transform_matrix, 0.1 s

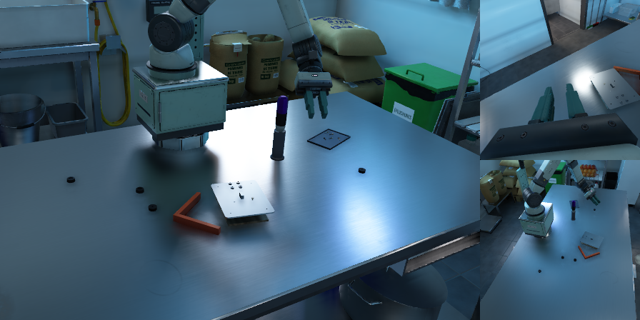R 475 198 247, 76 -32 -56, -39 -92 0, 26. Camera 1450 -645 749, -75 47 -46, 50 86 6
matrix: 0.518 -0.394 0.759 0.475 -0.223 -0.919 -0.325 0.198 0.826 -0.001 -0.564 0.247; gripper: 0.026

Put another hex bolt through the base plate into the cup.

matrix: 0.619 -0.254 0.743 0.464 -0.163 -0.967 -0.195 0.231 0.768 0.000 -0.640 0.256
